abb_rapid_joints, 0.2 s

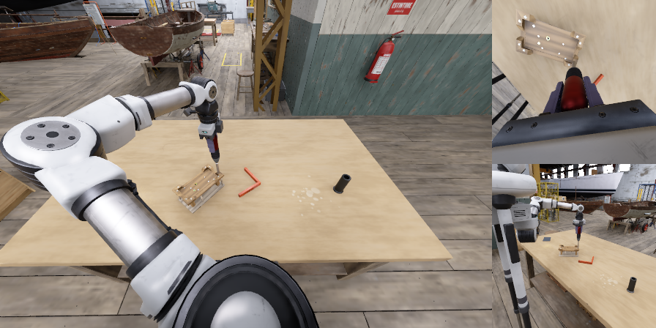R joints -61 114 97 93 66 82 -110, 762 130 255, 1 1 -100, 99 -15 0, 36. Torso joints 649. Base. Head 0 46. Camera 250 0 682, 69 0 -72, 0 -100 0
MoveAbsJ [-60.9,114.3,97.5,92.8,66.4,82.1,-110.1], vmax, fine, tool0;
g_MoveTo 36.1;
Set_torso [649.1];
Set_base [0.0,0.0,0.0];
Set_head [-0.1,46.1];

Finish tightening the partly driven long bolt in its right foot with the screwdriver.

MoveAbsJ [-60.8,114.1,97.7,92.7,66.5,82.1,-110.0], vmax, fine, tool0;
g_MoveTo 0.0;
Set_base [0.0,0.2,0.0];
